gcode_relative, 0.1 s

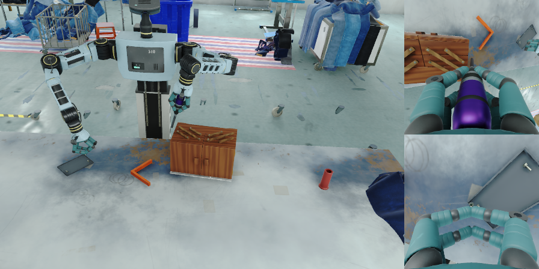R 481 -255 814, 10 27 -96, 6 -96 -26, 0, tips 19 -5 108, 19 5 108, -19 6 108, -19 -6 108. L 490 200 1111, -8 -24 -97, -5 -97 24, 8, tips 18 12 129, 19 -12 130, -19 -6 129, -19 4 129. Base. Camera 1777 289 1832, -83 2 -56, -1 100 5

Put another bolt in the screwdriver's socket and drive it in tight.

T1 G91 G1 X-2.2 Y8.8 Z2.0 A1.1 B-1.6 C3.5 S0.0
T2 G91 G1 X-3.5 Y-15.0 Z0.3 A-1.6 B0.4 C-0.5 S0.0
T2 M100 (thumb) 0.0 0.9 0.9
T2 M100 (index) 0.5 0.0 1.0
T2 M100 (middle) -1.0 2.5 -3.5
T2 M100 (ring) 0.5 1.0 1.5
